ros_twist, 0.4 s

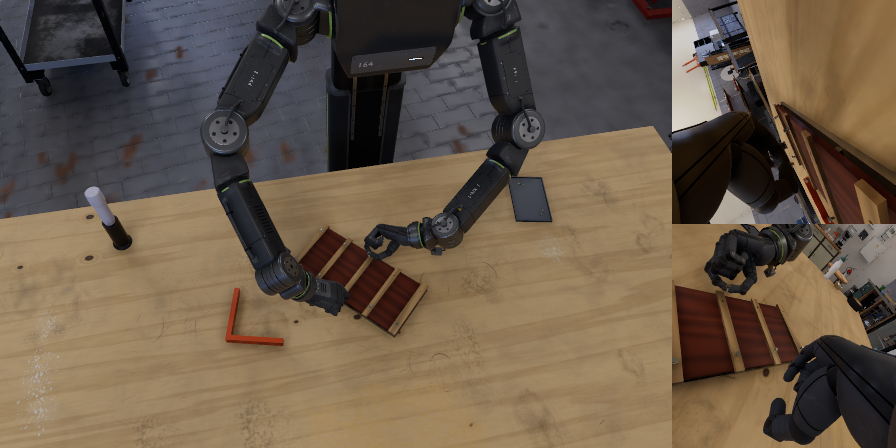R 563 -227 83, 0 0 -100, 12 99 0, 12, tips 14 22 90, 14 56 92, 5 36 62, -8 34 55, -18 33 50. L 438 -108 49, 41 -81 -42, 90 42 6, 0, tips 15 -34 90, 16 -45 92, 6 -37 59, -8 -34 53, -18 -33 47. Base. Camera 1076 -311 1200, -54 10 -84, 18 98 1

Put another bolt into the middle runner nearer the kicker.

right_twist: {linear: {x: 0.000, y: 0.000, z: 0.000}, angular: {x: 0.00, y: 0.00, z: 0.00}}
right_gripper: {position: 0.012}
right_thumb: {thumb_x: 0.000, thumb_y: 0.000, thumb_z: 0.000}
right_index: {index_x: 0.000, index_y: 0.000, index_z: 0.000}
right_middle: {middle_x: 0.000, middle_y: 0.000, middle_z: 0.000}
right_ring: {ring_x: 0.000, ring_y: 0.000, ring_z: 0.000}
right_little: {little_x: 0.000, little_y: 0.000, little_z: 0.000}
left_twist: {linear: {x: -0.003, y: 0.000, z: -0.026}, angular: {x: 0.00, y: 0.00, z: 0.00}}
left_gripper: {position: 0.000}
left_thumb: {thumb_x: 0.000, thumb_y: 0.000, thumb_z: 0.000}
left_index: {index_x: 0.000, index_y: 0.000, index_z: 0.000}
left_middle: {middle_x: 0.000, middle_y: 0.000, middle_z: 0.000}
left_ring: {ring_x: 0.000, ring_y: 0.000, ring_z: 0.000}
left_little: {little_x: 0.000, little_y: 0.000, little_z: 0.000}
cmd_vel: {linear: {x: 0.000, y: 0.000}, angular: {z: 0.000}}
